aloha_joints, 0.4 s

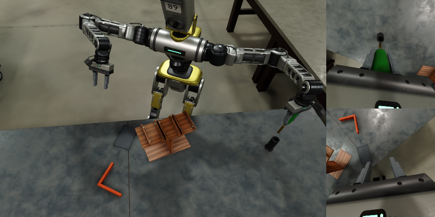R joints 127 75 -108 128 -91 83 53, 406 -289 1063, 42 0 -91, 0 -100 0, 50. L joints 85 109 -71 87 -90 101 20, 233 639 1029, 5 4 -100, 66 -75 0, 33. Torso joints 399. Base. Camera 1042 269 1880, -59 -20 -78, -36 93 3
[1.478, 1.903, -1.235, 1.519, -1.572, 1.763, 0.345, 0.30, 2.219, 1.307, -1.892, 2.231, -1.596, 1.442, 0.919, 0.46, 0.399, 0.000, 0.000, 0.000]

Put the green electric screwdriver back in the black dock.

[1.457, 1.894, -1.292, 1.499, -1.567, 1.688, 0.335, 0.00, 2.219, 1.308, -1.892, 2.231, -1.596, 1.441, 0.918, 0.46, 0.399, 0.000, 0.000, 0.000]
